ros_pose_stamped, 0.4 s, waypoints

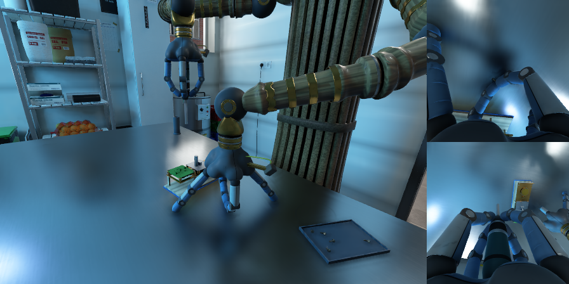R 582 -143 289, 0 0 -100, 57 82 0, 25, tips 0 -21 178, 21 0 178, 0 23 178, -23 -1 178. L 632 169 0, 0 0 -100, 43 90 0, 0, tips 0 8 162, 140 0 163, 0 -8 162, -140 0 162. Base. Camera 945 519 345, -57 -76 -32, -80 60 1
right_pose: {position: {x: 0.5822, y: -0.1435, z: 0.2891}, orientation: {x: 0.300, y: 0.954, z: 0.002, w: 0.000}}
right_gripper: {position: 0.0248}
right_thumb: {thumb_x: 0.0000, thumb_y: -0.0213, thumb_z: 0.1782}
right_index: {index_x: 0.0212, index_y: -0.0002, index_z: 0.1780}
right_middle: {middle_x: 0.0001, middle_y: 0.0230, middle_z: 0.1778}
right_ring: {ring_x: -0.0231, ring_y: -0.0007, ring_z: 0.1777}
left_pose: {position: {x: 0.6315, y: 0.1694, z: 0.0004}, orientation: {x: 0.221, y: 0.975, z: 0.001, w: 0.000}}
left_gripper: {position: 0.0000}
left_thumb: {thumb_x: 0.0000, thumb_y: 0.0077, thumb_z: 0.1620}
left_index: {index_x: 0.1397, index_y: 0.0001, index_z: 0.1628}
left_middle: {middle_x: 0.0003, middle_y: -0.0078, middle_z: 0.1620}
left_ring: {ring_x: -0.1404, ring_y: 0.0000, ring_z: 0.1624}
base: {forward: 0.0000, left: 0.0000, turn_left: 0.000}

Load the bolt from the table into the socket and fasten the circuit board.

right_pose: {position: {x: 0.5819, y: -0.1434, z: 0.2905}, orientation: {x: 0.300, y: 0.954, z: 0.002, w: 0.000}}
right_gripper: {position: 0.0100}
right_thumb: {thumb_x: -0.0040, thumb_y: 0.0057, thumb_z: 0.1612}
right_index: {index_x: -0.0158, index_y: -0.0012, index_z: 0.1510}
right_middle: {middle_x: 0.0000, middle_y: -0.0169, middle_z: 0.1478}
right_ring: {ring_x: 0.0179, ring_y: -0.0016, ring_z: 0.1467}
left_pose: {position: {x: 0.6280, y: 0.1712, z: 0.0077}, orientation: {x: 0.221, y: 0.975, z: 0.001, w: 0.001}}
left_thumb: {thumb_x: 0.0000, thumb_y: 0.0046, thumb_z: 0.1598}
left_index: {index_x: 0.1270, index_y: 0.0001, index_z: 0.1712}
left_middle: {middle_x: 0.0003, middle_y: -0.0029, middle_z: 0.1587}
left_ring: {ring_x: -0.1274, ring_y: 0.0000, ring_z: 0.1711}
